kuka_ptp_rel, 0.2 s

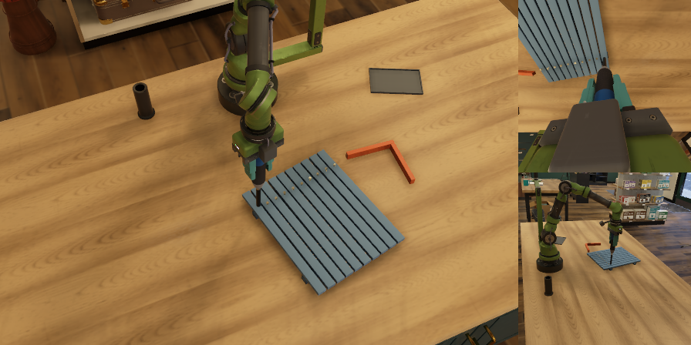R joints 0 15 -22 98 -17 80 -57, 381 -124 197, 0 0 -100, 19 -98 0, 32. Camera 1026 -385 1171, -53 22 -82, 38 92 -1

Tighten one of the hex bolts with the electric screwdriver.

PTP_REL {A1 -0.49, A2 -0.14, A3 0.15, A4 0.15, A5 -0.07, A6 -0.05, A7 0.67}
GRIP(0.0)
